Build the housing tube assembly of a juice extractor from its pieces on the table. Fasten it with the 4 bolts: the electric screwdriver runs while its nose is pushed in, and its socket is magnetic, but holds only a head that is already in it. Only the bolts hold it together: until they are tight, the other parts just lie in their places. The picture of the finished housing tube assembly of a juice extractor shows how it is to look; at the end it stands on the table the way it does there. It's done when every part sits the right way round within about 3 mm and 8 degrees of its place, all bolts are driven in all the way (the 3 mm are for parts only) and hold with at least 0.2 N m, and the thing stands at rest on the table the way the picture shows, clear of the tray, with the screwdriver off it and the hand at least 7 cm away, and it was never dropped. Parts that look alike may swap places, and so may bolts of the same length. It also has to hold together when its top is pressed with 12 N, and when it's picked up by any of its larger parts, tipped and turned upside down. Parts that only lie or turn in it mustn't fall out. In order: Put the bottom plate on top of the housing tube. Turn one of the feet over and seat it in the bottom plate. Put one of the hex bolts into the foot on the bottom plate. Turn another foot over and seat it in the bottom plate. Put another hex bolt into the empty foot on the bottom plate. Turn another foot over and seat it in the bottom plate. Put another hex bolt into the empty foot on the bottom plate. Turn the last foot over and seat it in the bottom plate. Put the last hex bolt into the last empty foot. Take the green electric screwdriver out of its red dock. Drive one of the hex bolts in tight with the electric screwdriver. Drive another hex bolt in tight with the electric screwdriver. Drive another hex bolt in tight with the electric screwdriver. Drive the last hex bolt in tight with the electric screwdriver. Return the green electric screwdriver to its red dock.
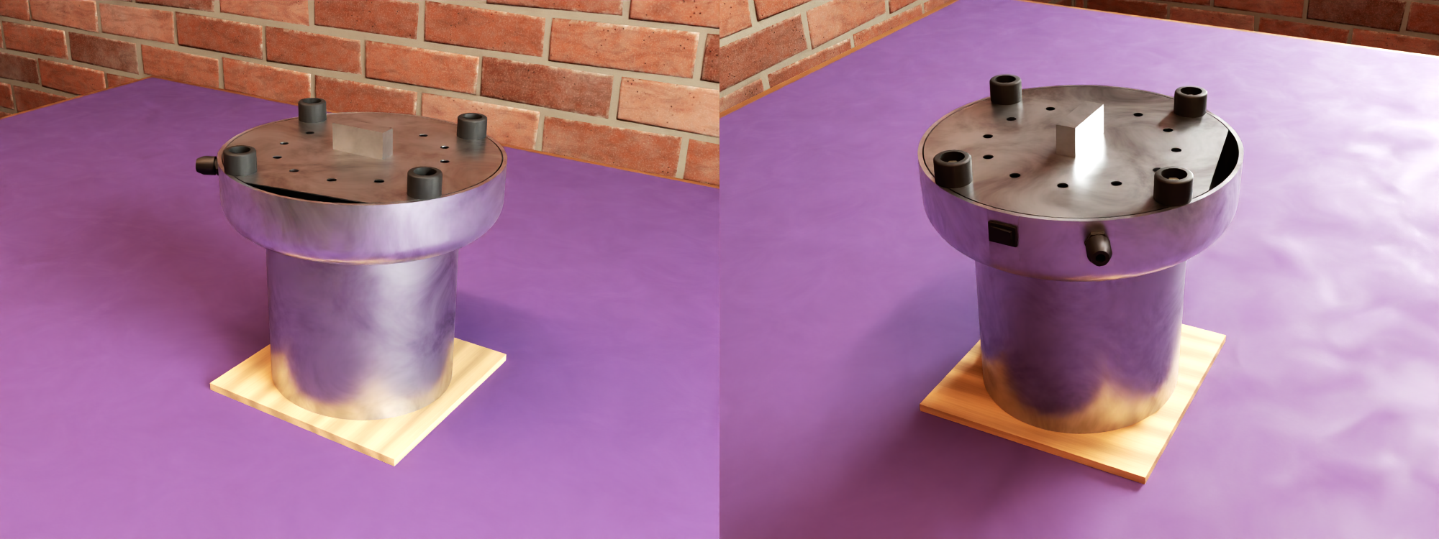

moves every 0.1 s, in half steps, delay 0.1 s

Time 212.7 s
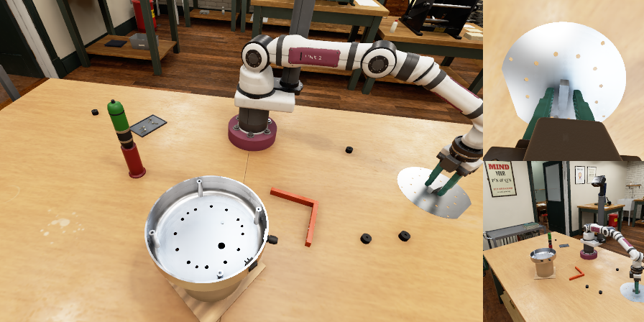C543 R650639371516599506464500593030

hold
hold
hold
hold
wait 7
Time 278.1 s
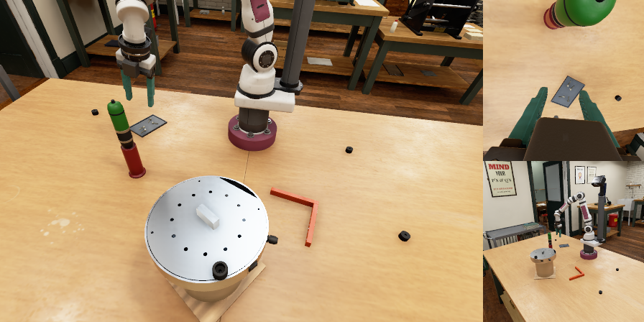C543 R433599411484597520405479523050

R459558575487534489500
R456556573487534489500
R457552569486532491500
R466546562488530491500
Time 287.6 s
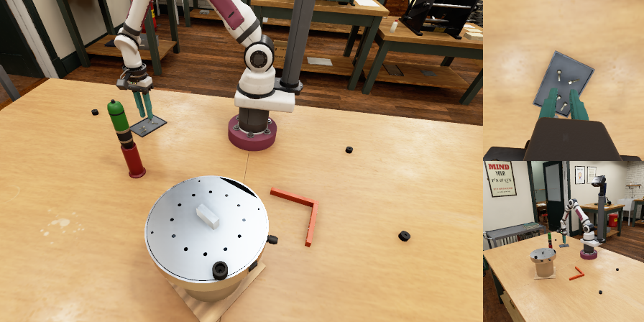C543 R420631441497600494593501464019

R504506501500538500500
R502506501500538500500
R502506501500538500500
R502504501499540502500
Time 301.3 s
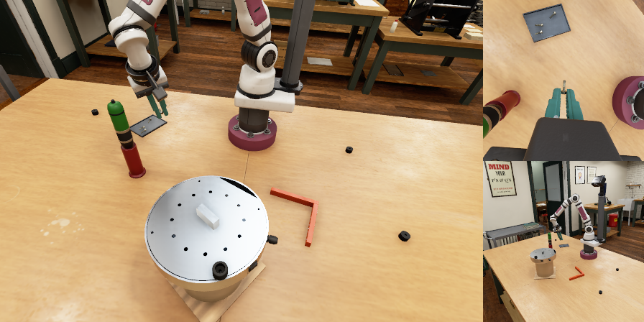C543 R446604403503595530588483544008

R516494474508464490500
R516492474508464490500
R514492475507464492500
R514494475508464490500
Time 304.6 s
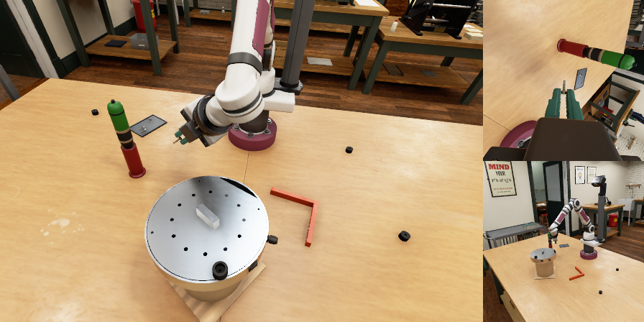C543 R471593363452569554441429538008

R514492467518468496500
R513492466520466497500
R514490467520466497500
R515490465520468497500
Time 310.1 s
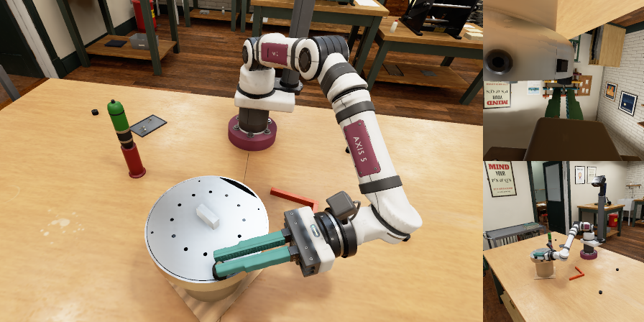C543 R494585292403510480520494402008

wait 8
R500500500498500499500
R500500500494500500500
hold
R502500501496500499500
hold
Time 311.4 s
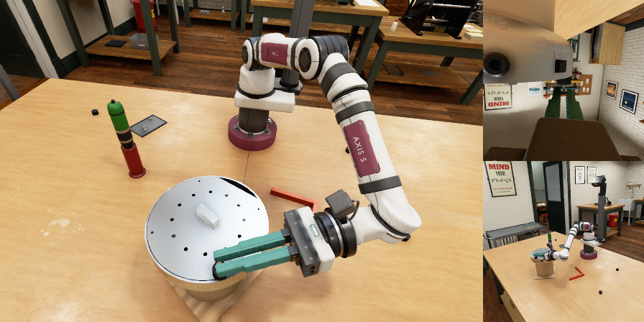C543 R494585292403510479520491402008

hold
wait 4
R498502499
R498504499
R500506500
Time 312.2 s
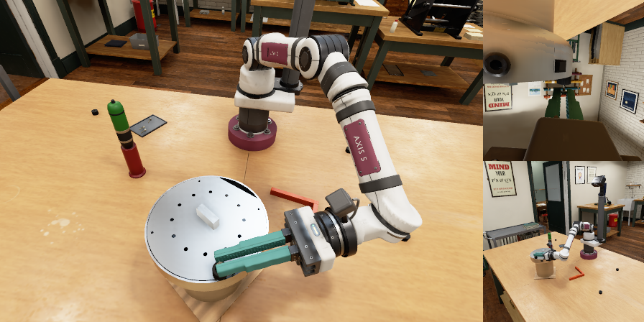C543 R494585292403511479520490402008

hold
hold
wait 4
R501500498
R501498498
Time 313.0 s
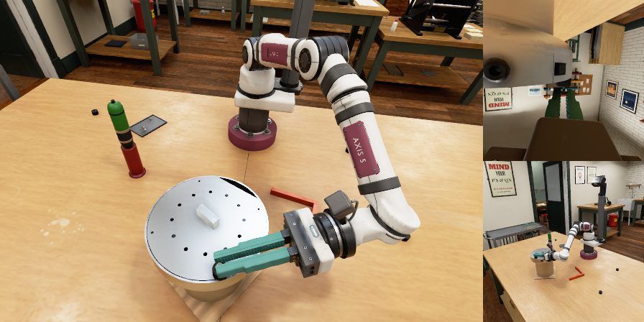C543 R494586292403510479520490402008

R500496500
hold
hold
hold
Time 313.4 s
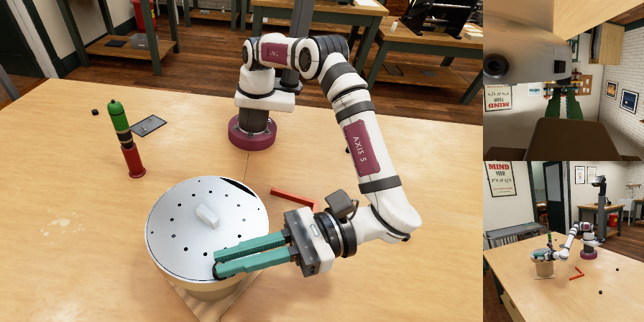C543 R494585292403511479520490402008

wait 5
R500500500499500502500
R502500501499500504500
hold
hold
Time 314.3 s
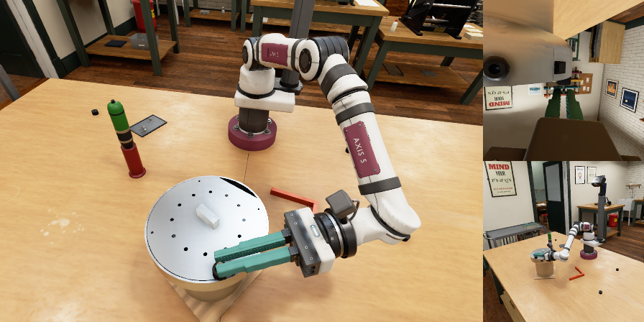C543 R494585292403509479520490402008

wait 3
R500502500
R500504500
R500504500
R500504500
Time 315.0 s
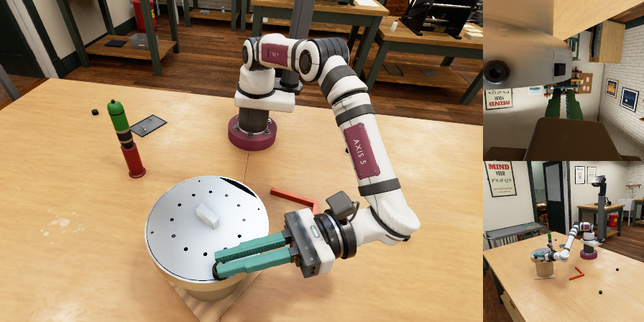C543 R494586292403509479520490402008

hold
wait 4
R500502500
R500498500
R500498500500500500500
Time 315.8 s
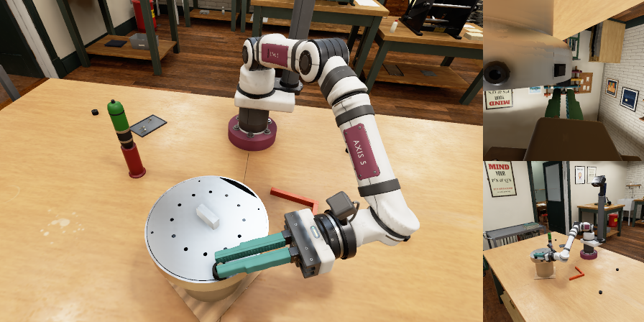C543 R494586292403508479520490402008

hold
hold
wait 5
R500498500503500499500
R500498500505500498500
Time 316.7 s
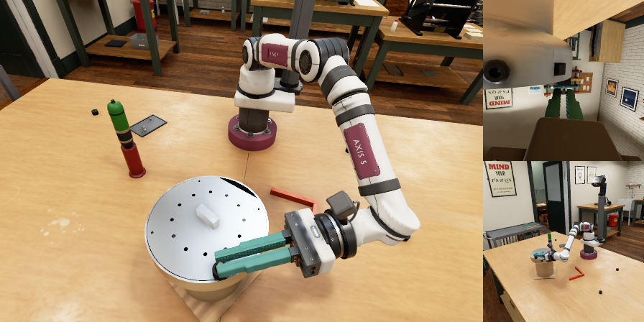C543 R494585292403508479520490402008

hold
hold
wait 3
R500502500
hold
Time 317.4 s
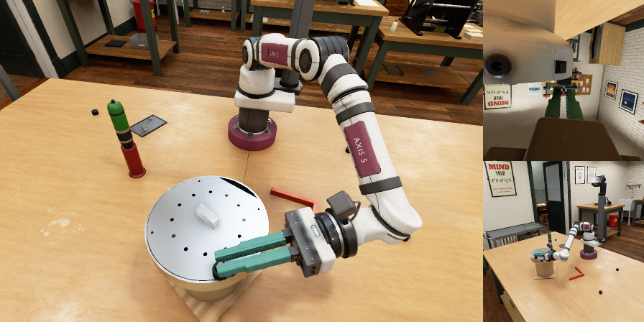C543 R494585292403510480520492402008

R500504500
R500504500
hold
hold
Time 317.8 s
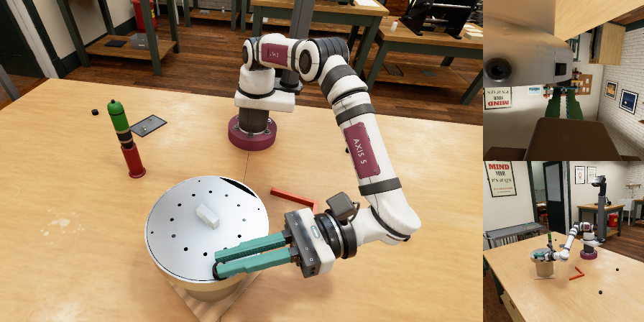C543 R494586292403509480520492402008

hold
hold
hold
R500500500
R502496501
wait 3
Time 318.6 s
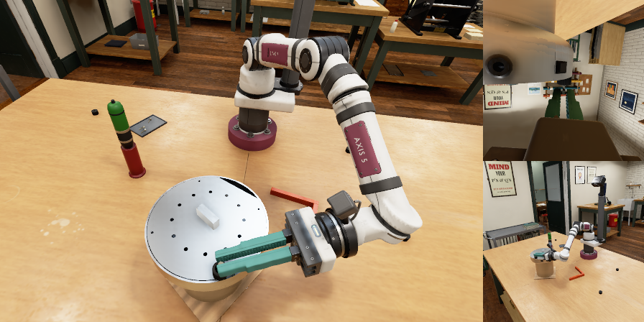C543 R494585292403510479520492402008

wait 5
R499500497
R499500497502500501500
hold
hold
hold
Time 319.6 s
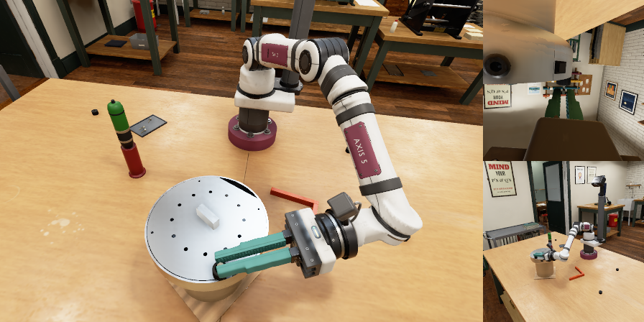C543 R494585292403510480520493402008

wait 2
R500502500
hold
R500504500
R500504500
hold
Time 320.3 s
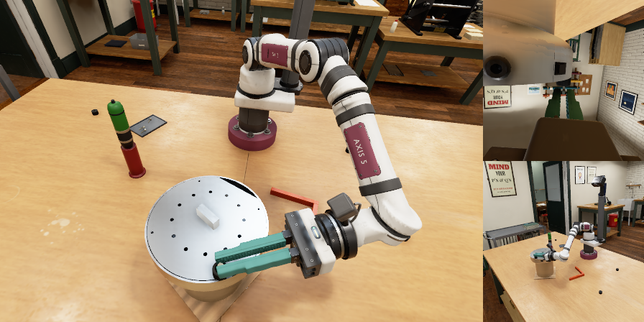C543 R494586292403510480520493402008

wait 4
R500500500
R500496500500500500500
hold
hold
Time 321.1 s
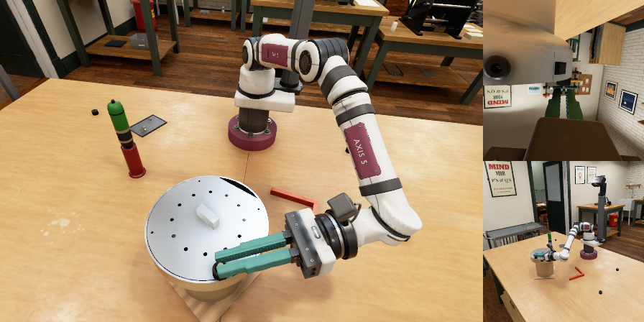C543 R494585292403509480520493402008

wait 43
R499500502499500502500
R499500504497500503500
hold
R499498502
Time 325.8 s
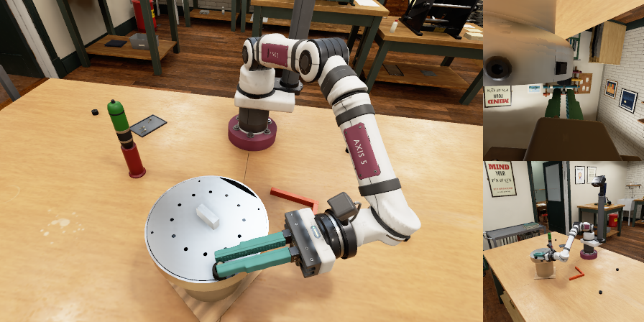C543 R494585292402508479520492402008

hold
hold
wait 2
R501502498502500501500
R501502498504500501500
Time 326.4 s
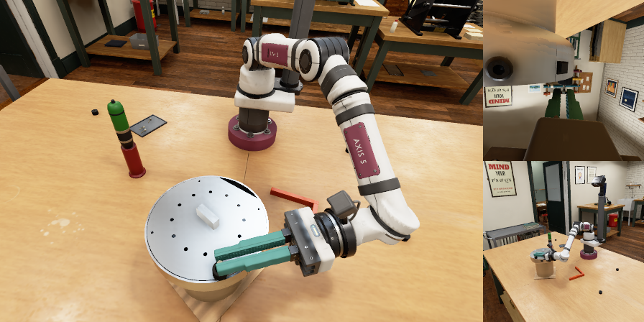C543 R494585292402508479520492402008

hold
hold
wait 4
R500502500
R500504500
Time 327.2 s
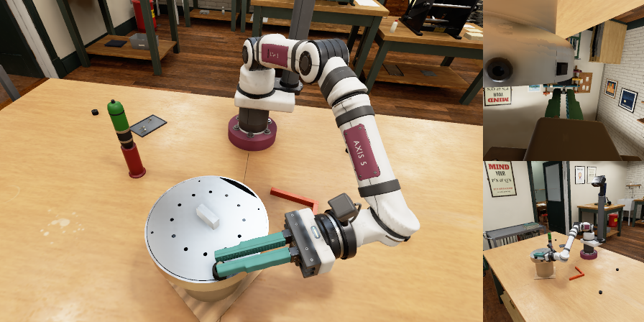C543 R494585292402507480520493402008

R500504500
hold
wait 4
R500502500
hold
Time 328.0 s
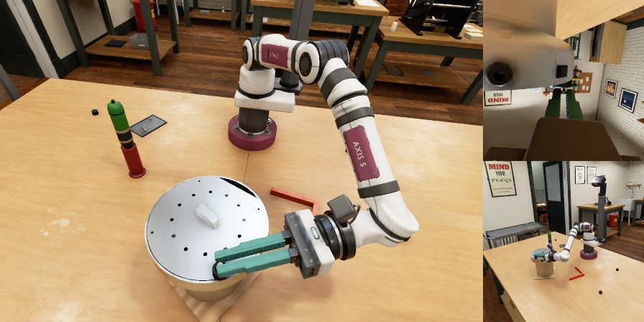C543 R494586292402507480520493402008

R500502500
hold
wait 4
R499500502497500497500
R499502502
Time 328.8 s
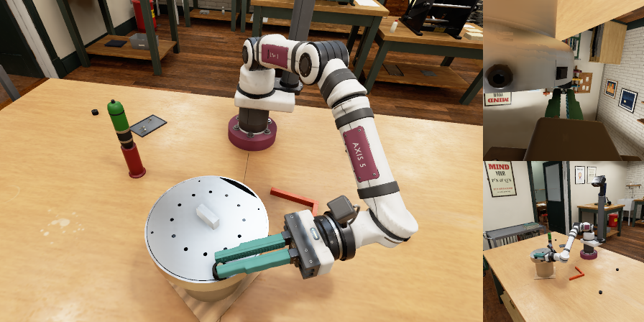C543 R494586292402507480520493402008

hold
hold
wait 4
R500502500500500500517
hold
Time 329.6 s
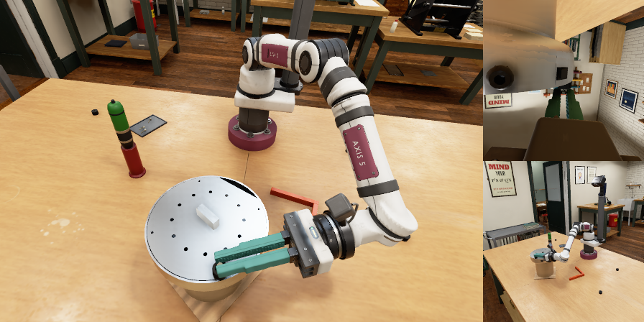C543 R494586292402509479520492402008

hold
hold
hold
hold
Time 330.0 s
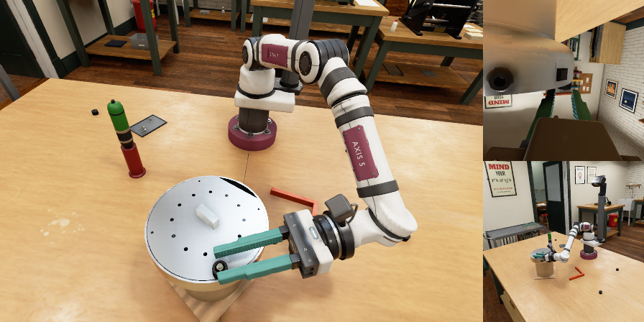C543 R494587292402509479520492402025

hold
hold
hold
hold
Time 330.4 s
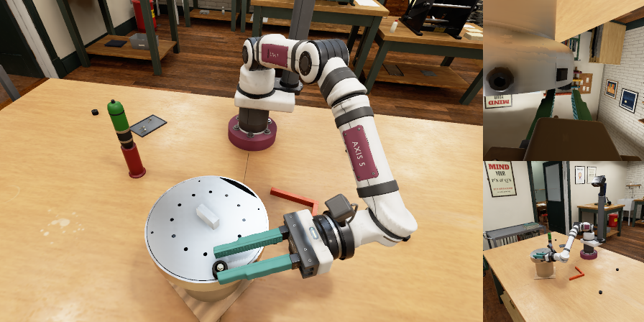C543 R494587292402509479520492402025

hold
hold
hold
hold
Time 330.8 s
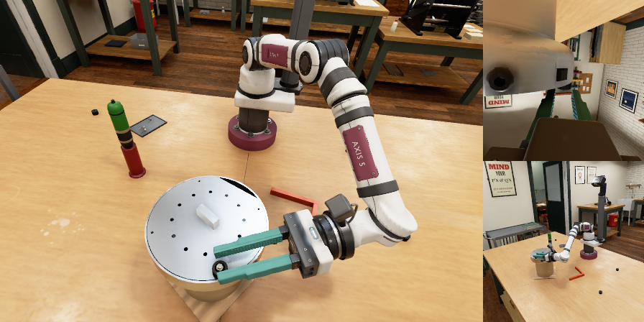C543 R494587292402509479520492402025

hold
hold
hold
hold
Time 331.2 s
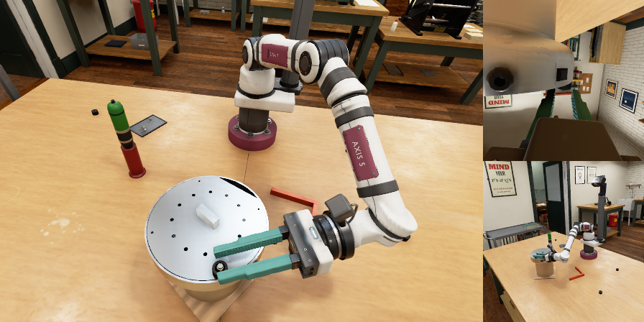C543 R494587292403509479520492402025

hold
hold
hold
hold
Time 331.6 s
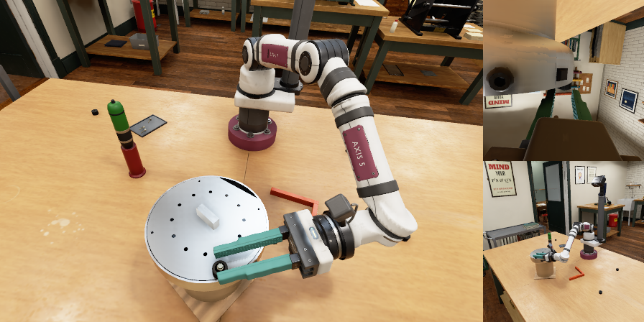C543 R494587292402509479520492402025

hold
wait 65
R500496500
R500494500
R502490501
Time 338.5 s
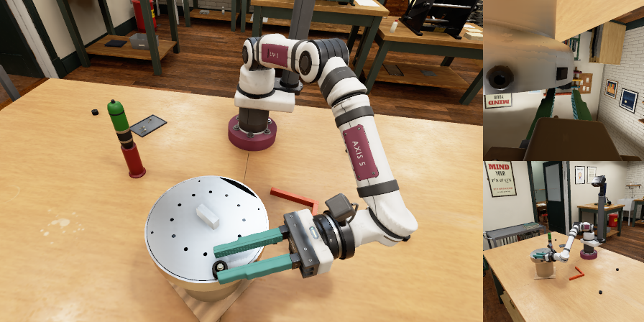C543 R494586292403509479520492402025

R506486502501500498500
R516486504505498493500
R527490508507496488505
R544498514510494480500
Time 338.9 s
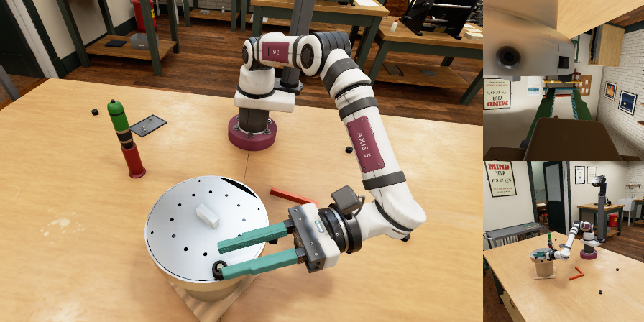C543 R496584293403512479521493402025

R560508522514494475504
R571514527516494470500
R577518529519492466500
R577522529519492466500
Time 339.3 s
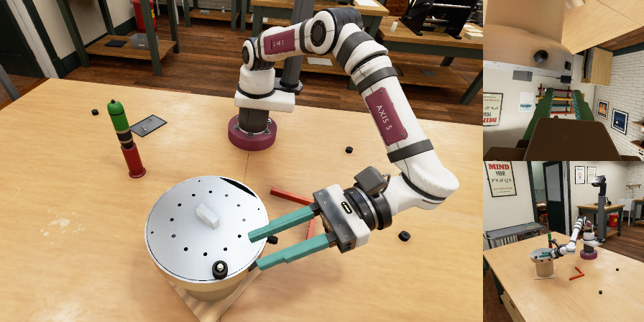C543 R511586298409535476525499403029

R578526527519492466503
R581534528518492464500
R582540531518492464505
R582544533519492466500
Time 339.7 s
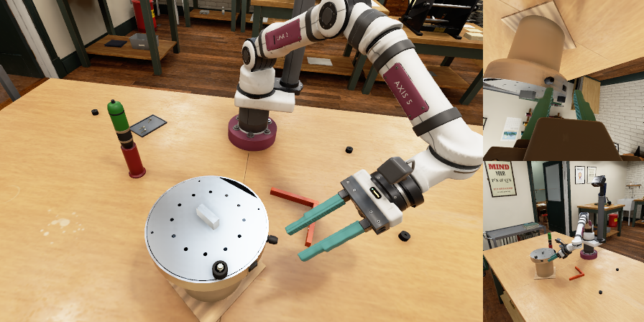C543 R525591303420555476531504405034

R580546532519492466500
R582544531520492465500
R584544531520492465503
R584544531520492465500
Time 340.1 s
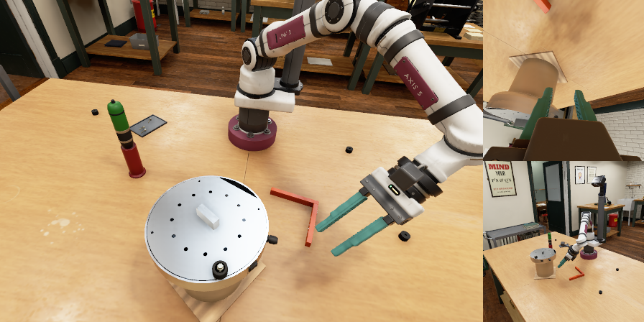C543 R542600310436574480538508408037

R582544531518492464500
R583542529518492464500
R583542529518492464500
R583542529520492465500
